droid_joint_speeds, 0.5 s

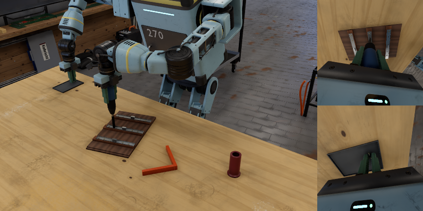R joints 18 98 -54 105 -96 36 105, 235 -571 18, 0 0 -100, -100 2 0, 10. L joints 93 9 -86 90 76 -91 -9, 442 -25 166, 0 -1 -100, -100 0 0, 35. Torso joints 472. Base. Camera 1262 930 836, -66 -56 -50, -63 78 -3

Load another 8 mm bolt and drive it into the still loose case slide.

[-0.01, 0.02, 0.06, 0.05, -0.02, 0.05, -0.72, 1.00, 0.00, 0.00, 0.00, 0.00, 0.00, 0.00, 0.00, 1.00, 0.000, 0.000, 0.000, 0.000]
